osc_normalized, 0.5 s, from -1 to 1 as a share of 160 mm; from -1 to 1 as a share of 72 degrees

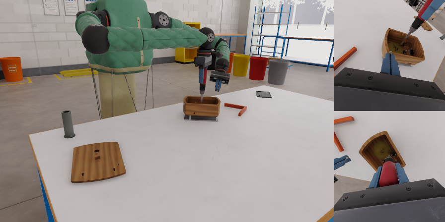R 685 119 206, 0 0 -100, 48 -88 0, 35. L 639 279 127, 54 -67 -51, -72 -68 13, 2. Camera 1578 -705 477, -78 53 -34, 56 83 1

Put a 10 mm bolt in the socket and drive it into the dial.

[0.000, 0.000, 0.000, 0.000, 0.000, 0.000, 0.98, 0.016, -0.309, -0.111, 0.020, -0.099, -0.159, 1.00]
